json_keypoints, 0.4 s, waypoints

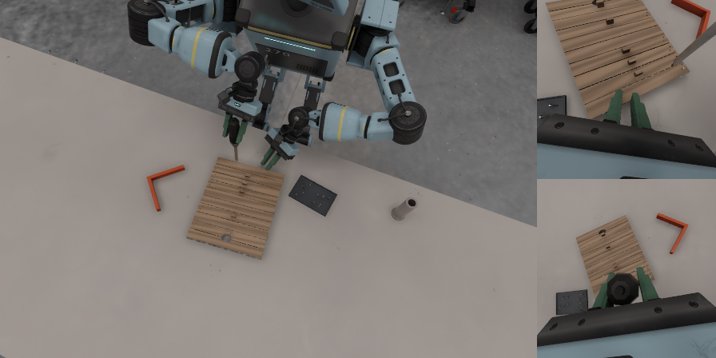R 523 -78 998, 54 -10 -83, -18 -98 0, 35. L 492 26 820, 55 -36 -75, -58 -82 -3, 16. Base. Camera 1010 138 1811, -42 -8 -90, -28 96 5
{"right": {"points": [458.3, -66.1, 1098.3, 528.2, -50.5, 998.2, 518.5, -104.7, 998.1]}, "left": {"points": [426.1, 69.3, 910.1, 481.7, 11.2, 819.2, 502.3, 40.2, 820.2]}, "base": [0.0, 0.0, 0.000]}

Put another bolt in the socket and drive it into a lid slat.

{"right": {"points": [458.1, -118.3, 1083.4, 524.8, -119.9, 983.2, 521.3, -139.7, 983.2]}, "left": {"points": [457.5, 100.5, 934.8, 486.2, 84.6, 818.4, 496.7, 112.4, 821.1]}, "base": [0.1, 0.2, 0.000]}
